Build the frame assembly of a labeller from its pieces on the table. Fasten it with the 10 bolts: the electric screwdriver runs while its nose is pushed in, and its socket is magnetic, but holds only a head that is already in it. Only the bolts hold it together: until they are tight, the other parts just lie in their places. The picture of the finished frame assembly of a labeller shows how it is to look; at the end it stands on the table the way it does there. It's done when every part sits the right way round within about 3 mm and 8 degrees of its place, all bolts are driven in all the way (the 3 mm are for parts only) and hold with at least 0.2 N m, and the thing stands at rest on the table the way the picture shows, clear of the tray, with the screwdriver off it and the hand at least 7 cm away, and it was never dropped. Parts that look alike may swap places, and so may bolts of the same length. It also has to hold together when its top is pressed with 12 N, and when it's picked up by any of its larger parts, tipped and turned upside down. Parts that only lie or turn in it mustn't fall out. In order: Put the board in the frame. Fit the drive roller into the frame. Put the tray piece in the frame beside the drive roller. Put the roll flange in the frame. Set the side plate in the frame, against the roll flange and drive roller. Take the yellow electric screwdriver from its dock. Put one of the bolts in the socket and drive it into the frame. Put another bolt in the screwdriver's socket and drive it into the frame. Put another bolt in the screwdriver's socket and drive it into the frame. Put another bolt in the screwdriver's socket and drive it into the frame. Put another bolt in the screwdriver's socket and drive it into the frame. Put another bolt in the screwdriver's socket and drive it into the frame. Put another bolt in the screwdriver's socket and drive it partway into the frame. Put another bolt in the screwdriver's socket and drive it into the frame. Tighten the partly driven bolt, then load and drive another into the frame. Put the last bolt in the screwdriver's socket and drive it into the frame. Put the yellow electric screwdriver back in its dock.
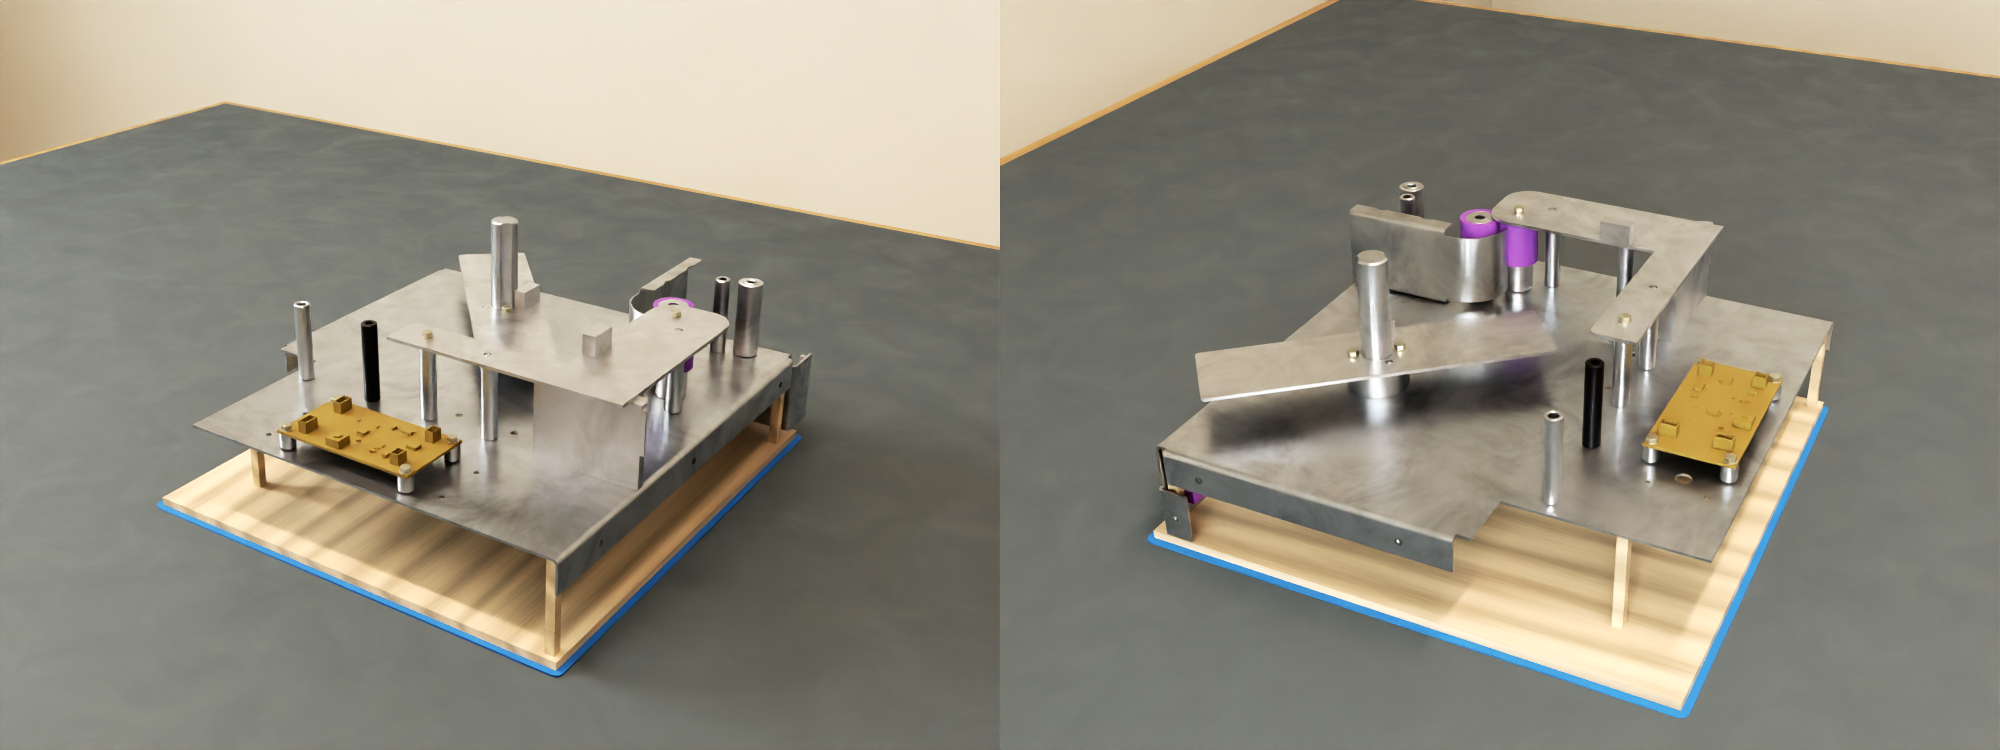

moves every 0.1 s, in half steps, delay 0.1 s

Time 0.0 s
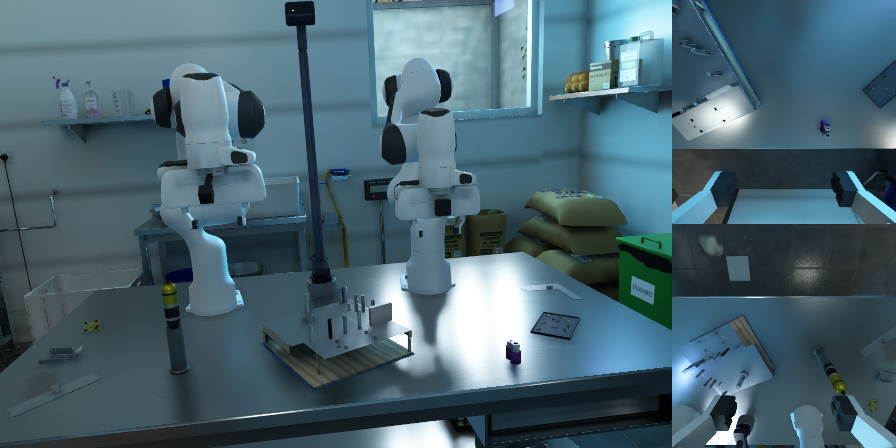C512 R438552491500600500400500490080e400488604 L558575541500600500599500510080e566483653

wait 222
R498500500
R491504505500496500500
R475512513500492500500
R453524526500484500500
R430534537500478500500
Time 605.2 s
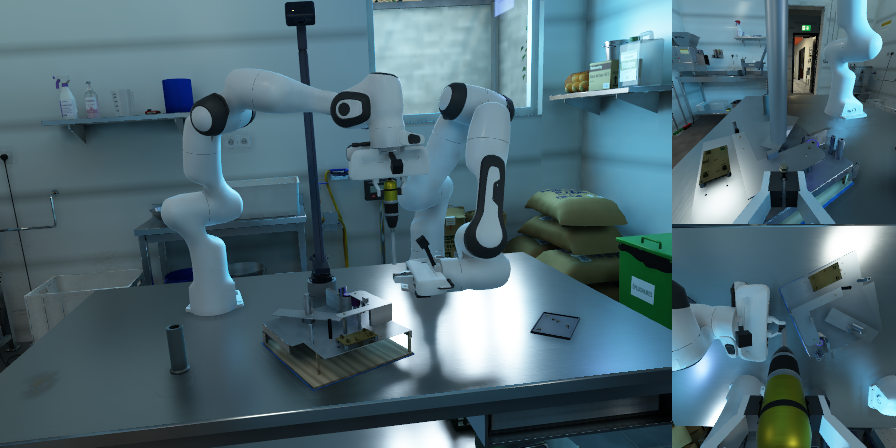C512 R532551556501600498400501490035e422493606 L532606556400500497497500600003e601500611

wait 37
R500502500
R498508500
R496518502
R496524502
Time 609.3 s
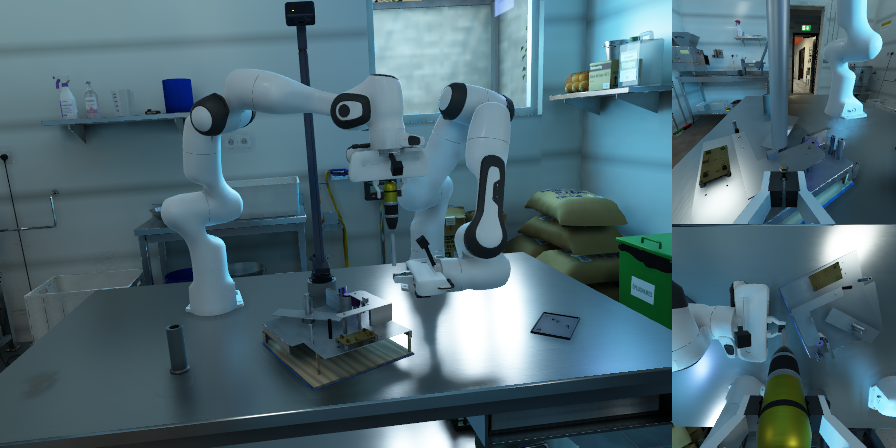C512 R532553556501600498400501490035e422493606 L532606556400500497497500600003e601500611

R499526504
R500522502
R500518502
R500514500
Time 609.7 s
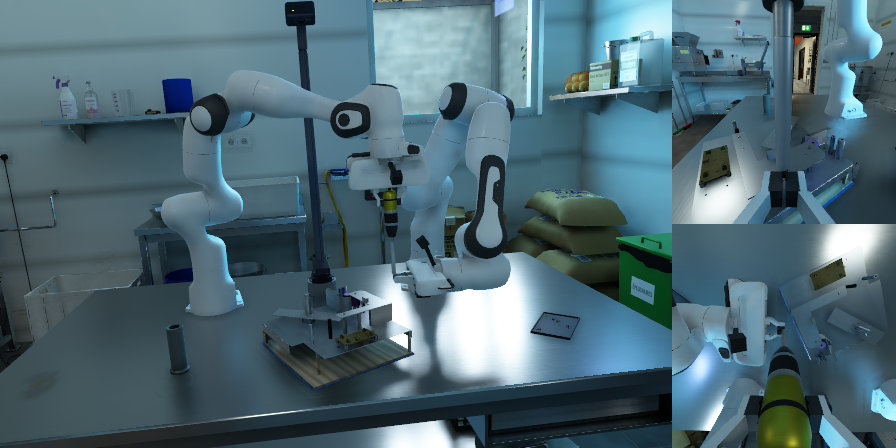C512 R531558557501600498400501490035e422493606 L532606556400500497497500600003e601500611

R500516500 L500496500
R500514500
R502512500
R502510498
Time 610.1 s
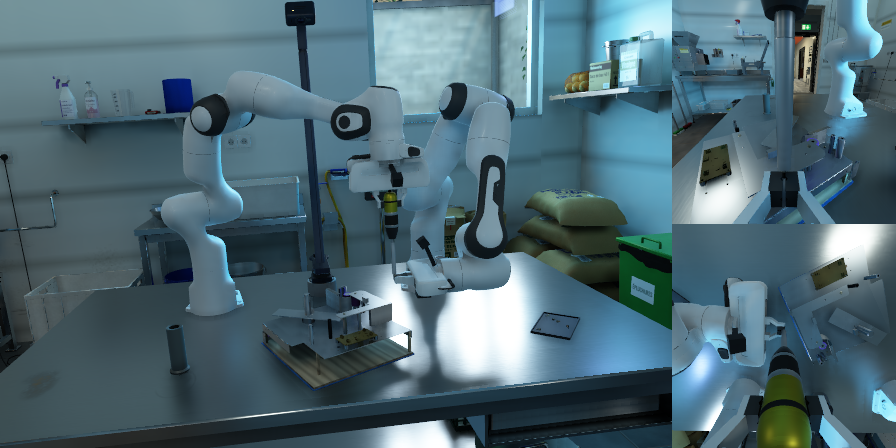C512 R532559557501600498400501490034e422493606 L532606556400500497497500600003e601500610

R500504500
R498498500
hold
R500502500
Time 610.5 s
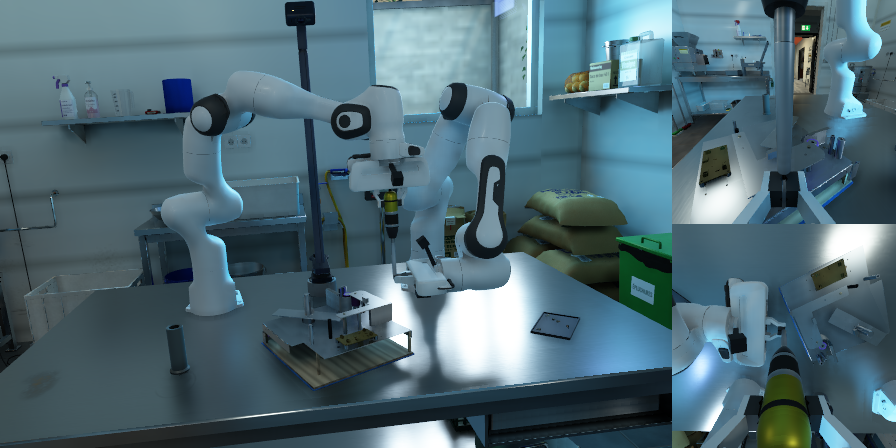C512 R532558557501600498400501490035e422493606 L532606556400500498498500600003e601500610

R500502500
hold
hold
hold
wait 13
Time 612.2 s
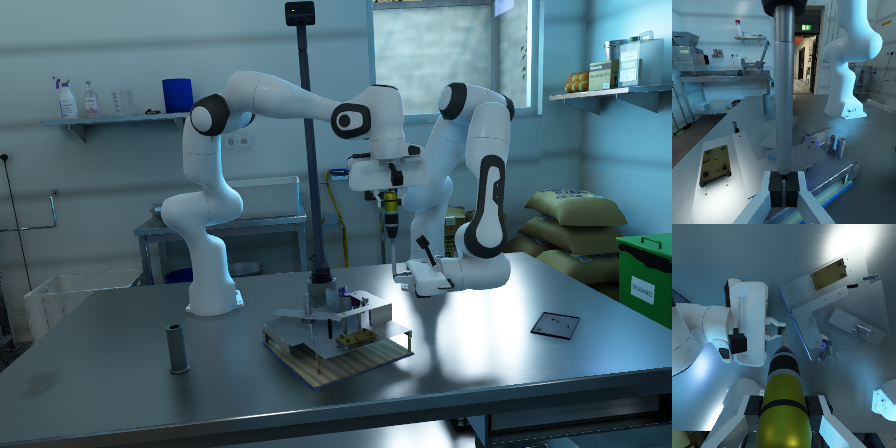C512 R532558557501600498400501490035e422493606 L532606556400500497497500600003e601500611

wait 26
R498500500
L500498500500500500515
L500500500500500500509
R500500500
hold
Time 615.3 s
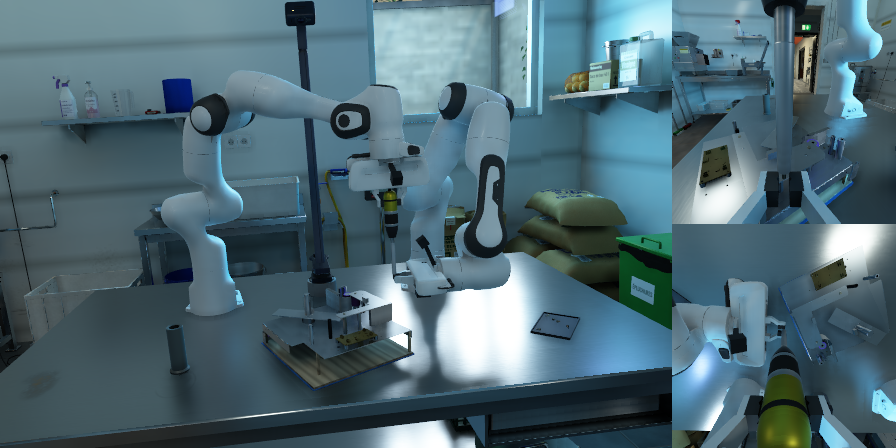C512 R531558557501600498400501490035e422493606 L532606556400500498498500600012e601500611

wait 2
R500496500
R500494500
R500488500
R502478502
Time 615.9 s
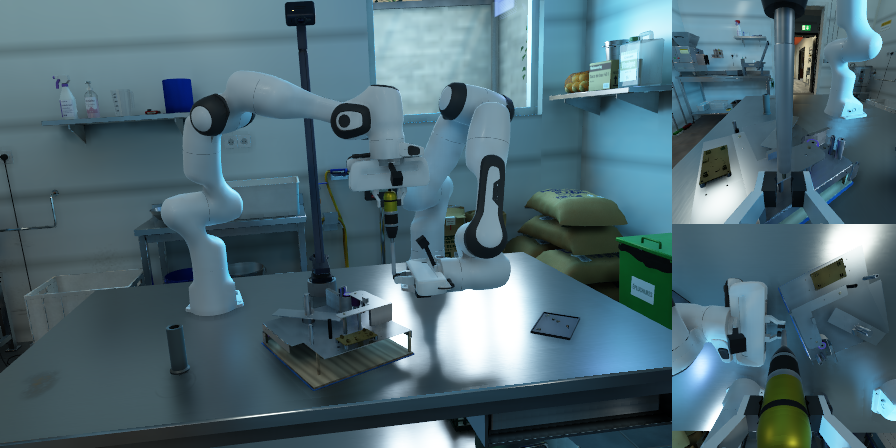C512 R531558557501600498400501490035e422493606 L532606556400500497497500600012e601500611

R502470502
R500464502
R498466500
R500472500
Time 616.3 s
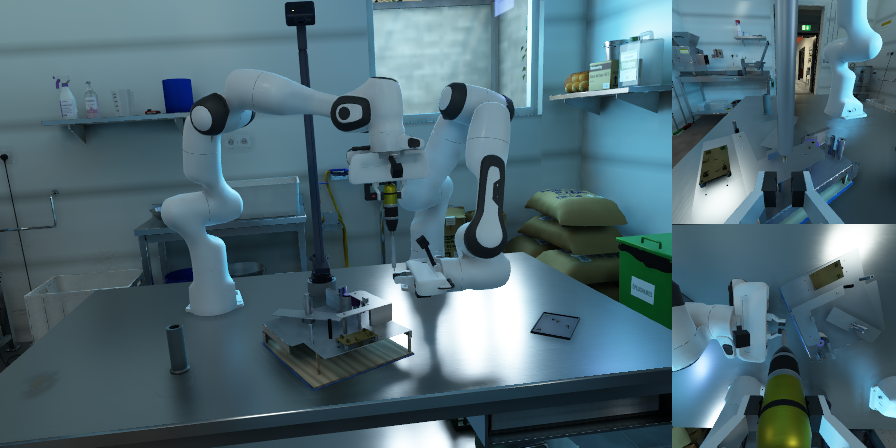C512 R532553557501600498400501490035e422492607 L532606556400500497497500600012e601500611

R500486498
R500494498
hold
hold
